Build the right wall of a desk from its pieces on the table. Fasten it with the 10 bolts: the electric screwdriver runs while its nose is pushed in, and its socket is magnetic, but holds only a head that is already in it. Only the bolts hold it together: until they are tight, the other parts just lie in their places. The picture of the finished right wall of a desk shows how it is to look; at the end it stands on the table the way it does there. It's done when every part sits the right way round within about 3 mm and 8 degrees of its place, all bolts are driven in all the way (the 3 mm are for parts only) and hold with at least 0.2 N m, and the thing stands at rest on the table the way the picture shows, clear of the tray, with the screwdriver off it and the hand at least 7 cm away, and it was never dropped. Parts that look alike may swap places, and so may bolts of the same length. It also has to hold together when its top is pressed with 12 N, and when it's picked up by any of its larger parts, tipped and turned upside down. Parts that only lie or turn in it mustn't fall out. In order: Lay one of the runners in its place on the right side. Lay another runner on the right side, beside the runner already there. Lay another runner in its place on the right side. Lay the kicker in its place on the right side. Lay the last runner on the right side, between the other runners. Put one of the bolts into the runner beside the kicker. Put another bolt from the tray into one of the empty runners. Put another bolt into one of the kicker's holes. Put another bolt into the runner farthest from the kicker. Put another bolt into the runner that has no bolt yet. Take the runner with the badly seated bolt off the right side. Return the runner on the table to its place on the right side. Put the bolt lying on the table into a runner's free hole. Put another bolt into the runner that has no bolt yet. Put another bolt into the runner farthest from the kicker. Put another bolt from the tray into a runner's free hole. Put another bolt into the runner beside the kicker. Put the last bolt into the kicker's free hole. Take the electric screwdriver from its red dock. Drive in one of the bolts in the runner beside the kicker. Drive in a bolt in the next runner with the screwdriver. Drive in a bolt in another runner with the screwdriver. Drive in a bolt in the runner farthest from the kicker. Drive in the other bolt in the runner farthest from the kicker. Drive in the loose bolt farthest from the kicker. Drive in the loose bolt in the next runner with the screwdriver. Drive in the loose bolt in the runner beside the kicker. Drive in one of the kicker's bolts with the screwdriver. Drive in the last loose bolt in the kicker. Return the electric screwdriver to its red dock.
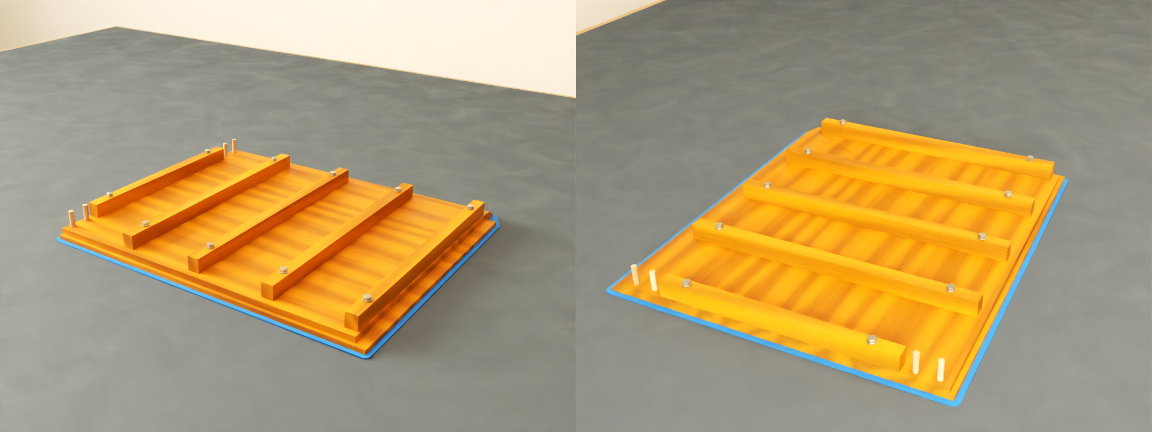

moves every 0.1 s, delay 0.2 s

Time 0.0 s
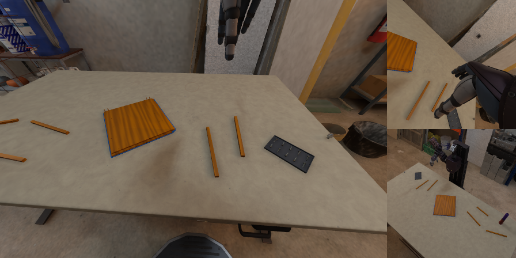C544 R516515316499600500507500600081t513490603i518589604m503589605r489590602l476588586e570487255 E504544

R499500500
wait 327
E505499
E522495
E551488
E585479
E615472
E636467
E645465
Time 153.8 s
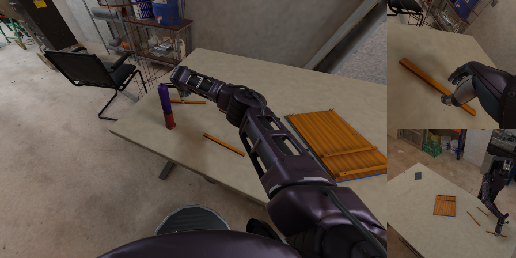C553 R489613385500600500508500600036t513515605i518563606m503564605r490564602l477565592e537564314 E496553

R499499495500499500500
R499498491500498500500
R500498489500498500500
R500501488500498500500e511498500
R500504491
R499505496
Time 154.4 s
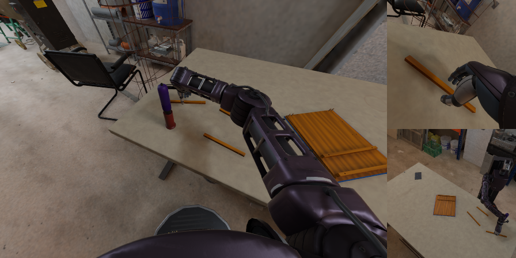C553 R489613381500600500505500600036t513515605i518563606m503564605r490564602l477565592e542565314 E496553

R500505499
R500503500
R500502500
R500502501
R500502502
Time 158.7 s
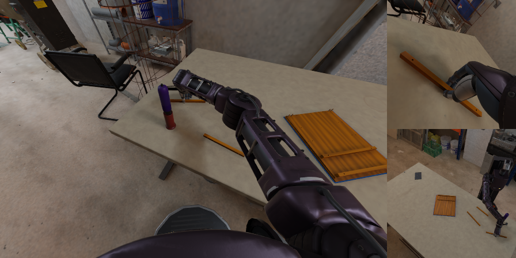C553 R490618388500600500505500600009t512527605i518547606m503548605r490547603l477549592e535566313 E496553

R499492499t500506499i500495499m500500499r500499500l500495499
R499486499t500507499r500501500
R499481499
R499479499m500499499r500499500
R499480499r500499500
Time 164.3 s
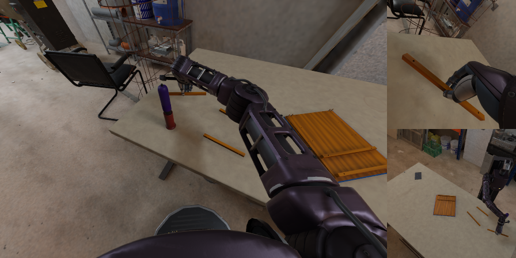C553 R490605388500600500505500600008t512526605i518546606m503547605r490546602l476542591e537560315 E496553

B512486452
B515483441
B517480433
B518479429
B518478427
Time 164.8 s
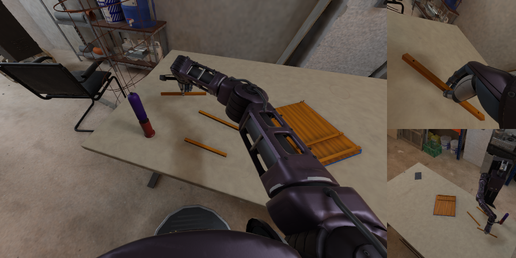C553 R490605388500600500505500600008t512526605i518546606m503547605r490546602l476542591e537560314 E496553

B517479429
B516481434
B515483443
B512486454
B509490466
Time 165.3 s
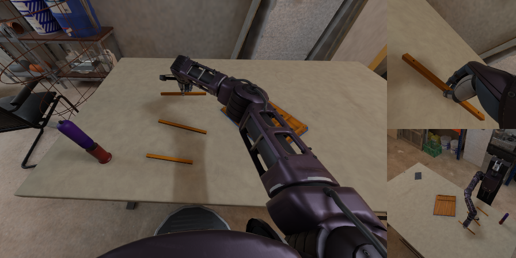C553 R490605387500600500505500600008t512526605i518546606m503547605r490546602l476542591e536560314 E496553

B505495481
hold
R498499499
hold
hold
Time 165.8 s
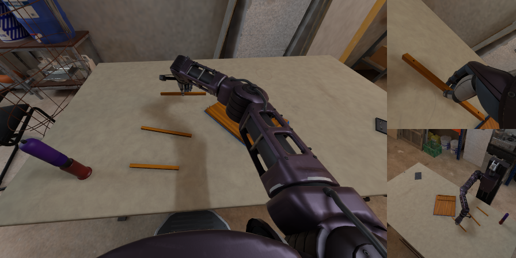C553 R490605388500600500505500600008t512526605i518546606m503547605r490546602l476542591e537560314 E496553

hold
hold
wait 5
R501499499
R505499498500498500500
R512500497500496500500
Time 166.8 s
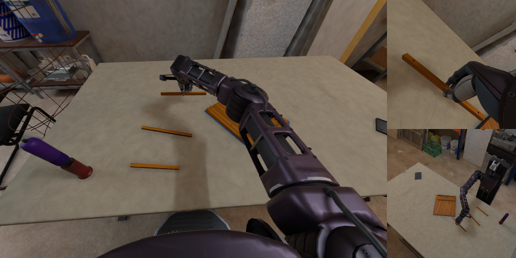C553 R490605388500600500505500600008t512526605i518546606m503547605r490546602l476542591e537560314 E496553

R521500495500494500500
R530499493500491500500
R538499492500489500500
R544499492500487500500
R545499491500485500500
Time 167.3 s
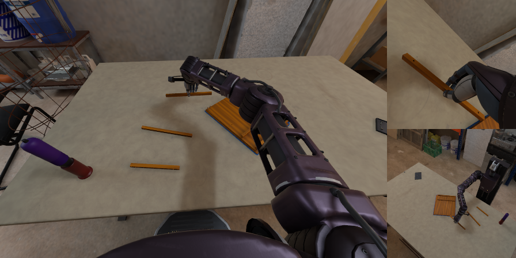C553 R501605385500600500494500600008t512526605i518546606m503547605r490546602l476542591e554562313 E496553

R545500490500484500500e546499485
R545500490499484500500
R545501489499483500500
R545503488500483500500
R545503489500484500500
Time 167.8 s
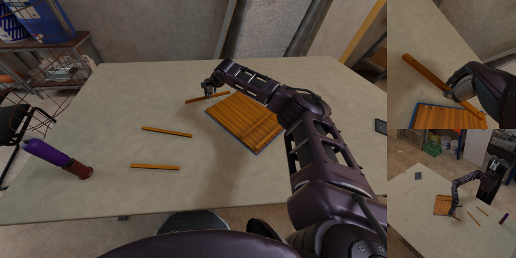C553 R525606381500600500466500594008t512526605i518546606m503547605r490546602l476542591e578564305 E496553

R543505490500484500500
R539505491500486500500
R532506493500489500500
R523505495500491500500
R512506497
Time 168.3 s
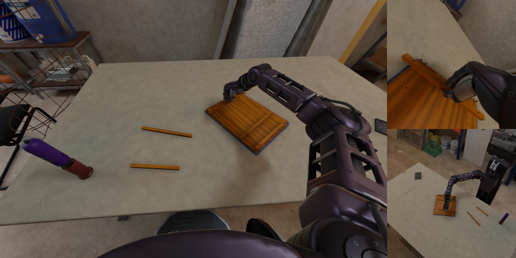C553 R548609375499600501441499581008t512526605i518546606m503547605r490546602l476542591e590566296 E496553

R505505499499498499500
hold
R499500499
hold
hold
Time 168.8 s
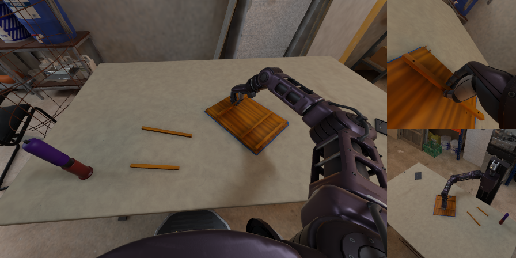C553 R553612374500600500435500576008t512526605i518546606m503547605r490546602l476542591e591567295 E496553

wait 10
Rt501506499
R500502499499500502500
R500505499498499504500
R499506500497499503500
R499505500498500502500
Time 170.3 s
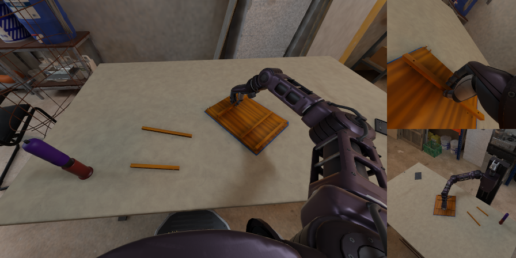C553 R553613374497600498435499576008t512527605i518546606m503547605r490546602l476542591e590568295 E496553

R499503499
R500502499500500501500
hold
hold
hold
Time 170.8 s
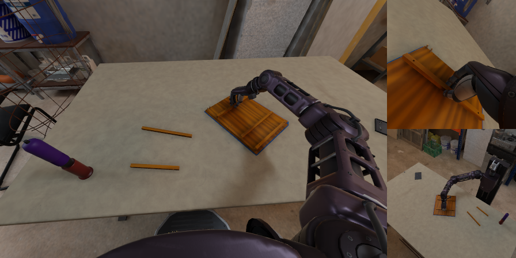C553 R553615374494600496435499576008t512527605i518546606m503547605r490546602l476542591e589569296 E496553

hold
Re499509499
hold
hold
hold
hold
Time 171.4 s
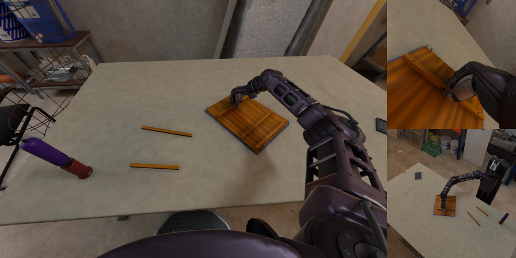C553 R553614374494600496435499576008t512527605i518546606m503547605r490546602l476542591e589570295 E496553

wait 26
R499501499
R499502498
hold
R500501499
hold
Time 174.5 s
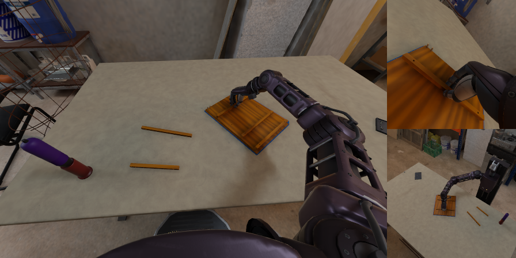C553 R553615374494600496435499576008t512527605i518546606m503547605r490546602l476542591e589571295 E496553

hold
hold
hold
Re498507500
hold
Ri499496499
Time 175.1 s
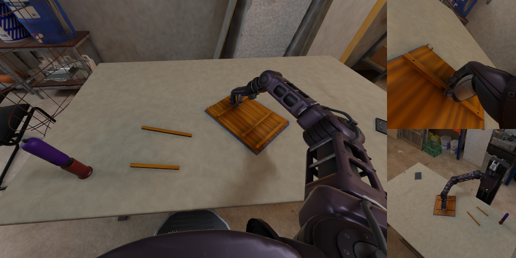C553 R553615374494600496435499576005t513528605i518545606m503546605r490546602l476542591e589572295 E496553

R499499499t500505499
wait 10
Rt500503499i500498499
Rt500501500i500499500
Rt500498500i500502500m500502500r500502500l500502500
Rt500497500i500503500m500503500r500503500l500503500
hold
hold
Rt500496500i500509500m500507500r500508500l500512500
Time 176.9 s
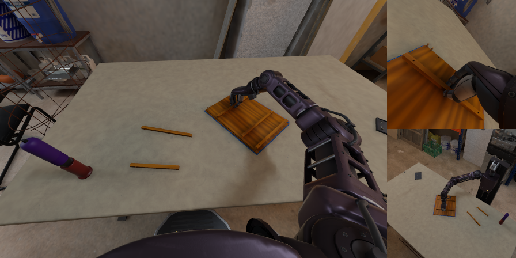C553 R553615374494600496435499576010t512525605i517548606m503549605r490548602l476544591e589572295 E496553

R499498499t500497500l500511500
R499496499t500496500i500509500m500508500r500508500l500512500
R499492499l500508500
R499487499t500498500m500503500r500503500l501506500
R498483499
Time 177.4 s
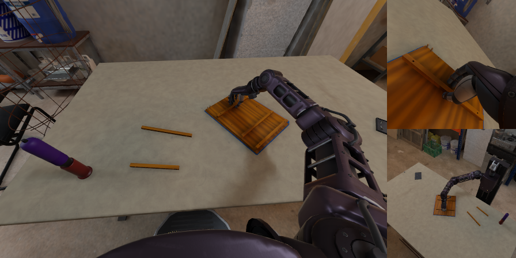C553 R553613374494600496435499576024t512521605i517558606m503557605r489557602l476558591e589571295 E496553

R498482500t500499500i500501500m500501500r500502500
R499484500r500501500
R499489499
R499494499
hold
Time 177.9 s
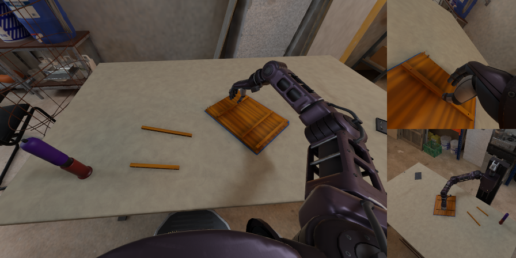C553 R553606374494600496435499576026t512520605i517559606m503559605r489560602l477561591e589568296 E496553

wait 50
R499498499
R498496498
R497493496500498500500t500499500m500501500l500501500
R493492492500494500500
R488491488500491500500t500498500i500501500r500501500
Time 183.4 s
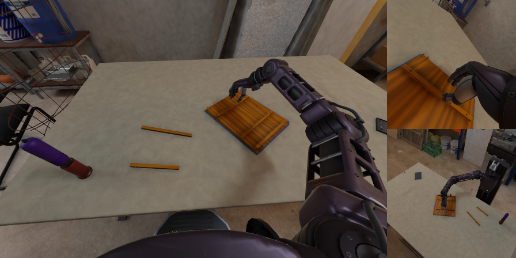C553 R552604374494600496434499575027t512520605i517559606m503559605r489560602l477561591e590568296 E496553

R483492485500488500500
R479494483501484500500i500502500m501501500r500502500l500502500
R476495480501482500500
R475496478500481499500t500498500i500502500m500502500r500502500e499498501
R476497477500481499500e500493502
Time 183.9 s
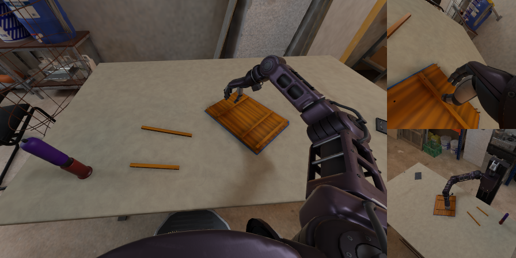C553 R543601366495600496418498557030t512518605i517561606m504560605r489561602l477563591e590568296 E496553

R476497477500482500500m500502500l500501500
R475497477500482500500r500501500e498492503
R474497478500481500500t501499500i500501500r500501500l500502500
R475498478500481500500m500501500e496491505
R476499477500481500500t500498500r500501500
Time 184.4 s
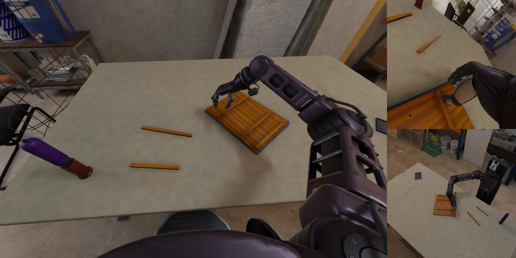C553 R530600354498600496403500525034t512517605i518562606m504563605r489563602l477564591e589565297 E496553

R478498477500481500500t500499500e495490505
R477499476500481500500e494486506
R476499476500482500500
R476499476500482500500e490491508
R477499478500481501500e489490508
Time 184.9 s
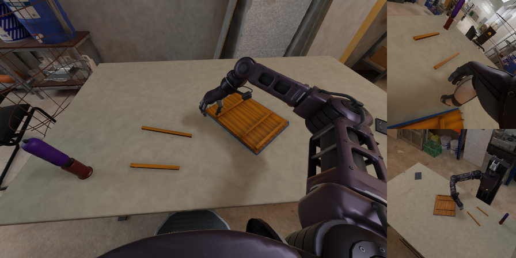C553 R518600342500600496401500490036t513515605i518563606m503563605r489564602l477565591e585560301 E496553

R476499479501481501500e487489509
R476501479501482500500
R476502478500481500500e482491510
R476501477500481500500e481489510
R476501477501482500500e480488510
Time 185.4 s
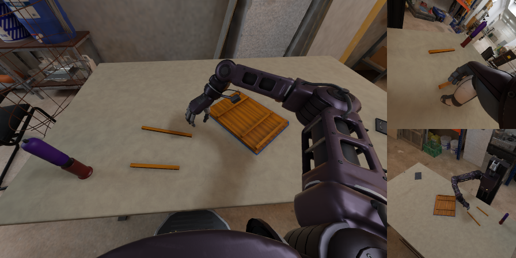C553 R505601330501600497410499456036t513515605i518563606m503563605r489564602l477565591e578556306 E496553

R475503477500482500500e478493510
R474503478500481501500
R475504478500481501500e473494509
R476503478500482500500
R475503478501482500500e470493508
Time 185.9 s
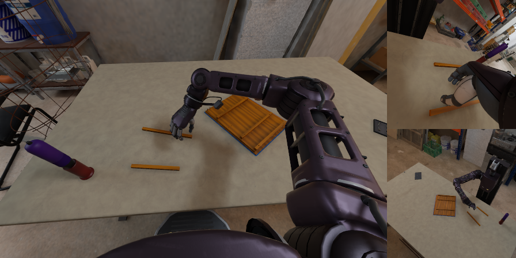C553 R492605318501600498431499427036t513515605i518563606m503563605r489564602l477565591e565554311 E496553

R474504478501481500500e467492507
R474503480500482501500
R473504479500481501500e464494503
R475504478500481500500e463493502
R476504477501482500500
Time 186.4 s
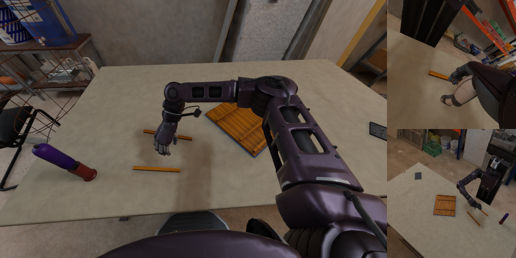C553 R479612308501600499460499408036t513515605i518563606m503563605r489564602l477565591e547556315 E496553

R478508478500483501500
R481508481500485501500e472504498
R485509485500489501500e475498497
R489508490500492500500
R494507494e488499498
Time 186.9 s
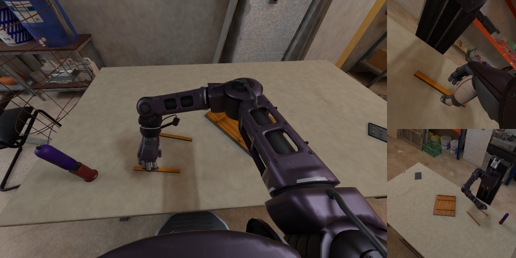C553 R468616298500600499489499401036t513515605i518563606m503563605r489564602l477565591e531556314 E496553

R498507496501498500500
hold
hold
hold
hold
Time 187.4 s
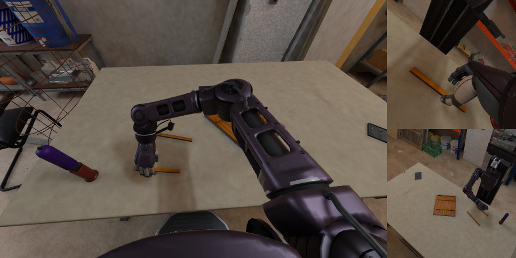C553 R466619296500600500493500400036t513515605i518563606m503563605r489564602l477565591e527557314 E496553

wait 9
R499500500
R499503504
R499506508
R499508511
R499509510
R500509505e501513499
R500507500
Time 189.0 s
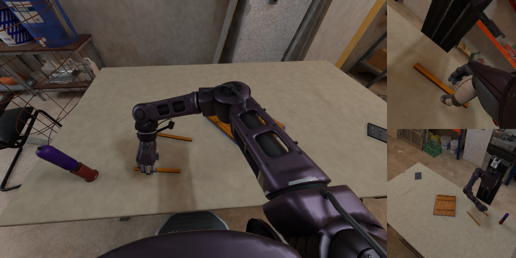C553 R466623300500600500493500400036t513515605i518563606m503563605r489564602l477565591e526560313 E496553

R500504499500501501500
R500503498
R500502497500500500500
R499502497i500501500
R499503496
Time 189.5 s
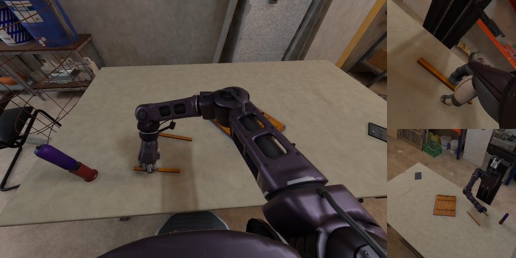C553 R466624300500600499492499400035t513515605i517562606m503563605r489564602l477565591e527562313 E496553

R499504496
R499504496
R500504496
R500504497
R500503497i500499499
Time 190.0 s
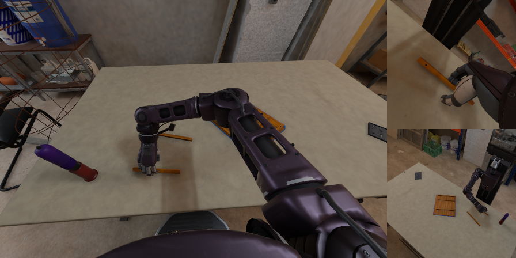C553 R466625299500600499493499400037t513515605i518564606m504564605r489564602l477565591e527563313 E496553

R500502496
R500501495t500502500i500498500r500494500l500494500e499496500
R500500493t501509499i500495500m500498500r500497500l500498500
R499499491t501510498m500498499r500497500l500497500
R500500492t501511498i500494499m500497499
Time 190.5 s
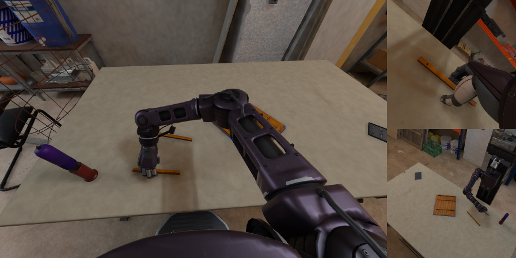C553 R466627296500600499493499400035t513516605i518563605m503564605r489561602l477563591e527563313 E496553

R500500495t500509498i500495499m500496499
Rt500507498i500495499m500496500
Rt499492502i500502501m500499501
Rt499490502m500500501
hold
